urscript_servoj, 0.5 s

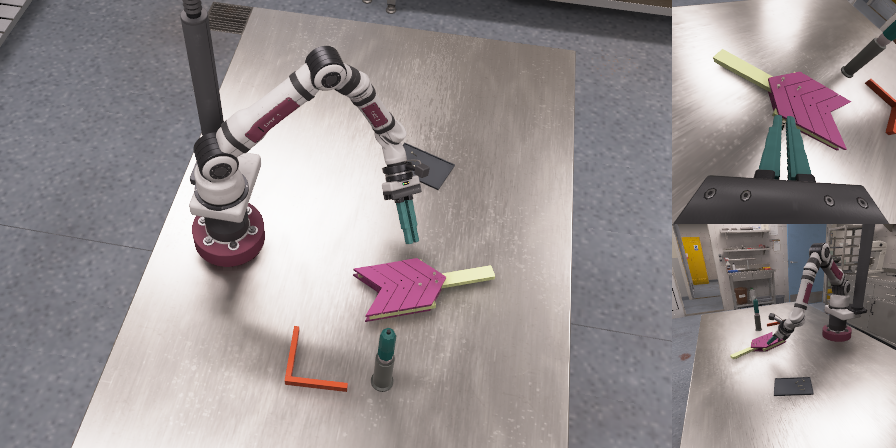R joints -29 48 105 -83 63 -70, 429 36 70, 35 -65 -67, -73 -64 24, 6. Camera 445 -1022 1514, -11 59 -80, 98 19 1
servoj([-0.5132, 0.8321, 1.8405, -1.4560, 1.0929, -1.2276])
rq_move(235)

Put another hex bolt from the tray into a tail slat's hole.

servoj([-0.4253, 1.0367, 1.9569, -2.0293, 1.4572, -0.6353])
rq_move(254)
